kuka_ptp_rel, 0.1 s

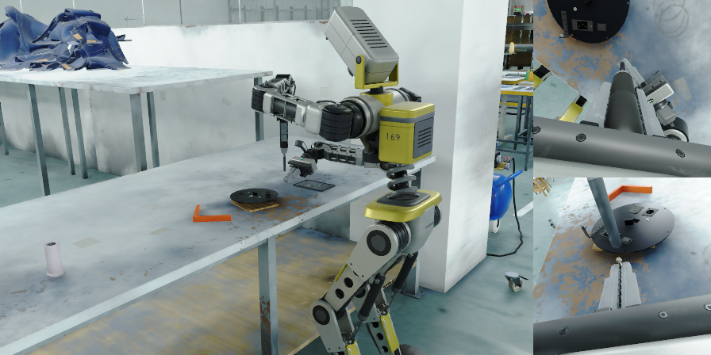R joints 23 27 -23 84 -84 72 -75, 467 -84 61, 8 91 -39, 100 -9 0, 2. L joints 99 -3 -90 65 -82 94 100, 469 -72 232, 0 0 -100, 53 -85 0, 30. Torso joints 378. Base. Camera -794 1528 649, 62 -73 -27, -77 -64 -3

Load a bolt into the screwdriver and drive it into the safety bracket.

R: GRIP(0.0)
L: PTP_REL {A1 -0.19, A2 0.03, A3 -0.12, A4 0.10, A5 -0.12, A6 -0.19, A7 0.05}
L: GRIP(20.3)
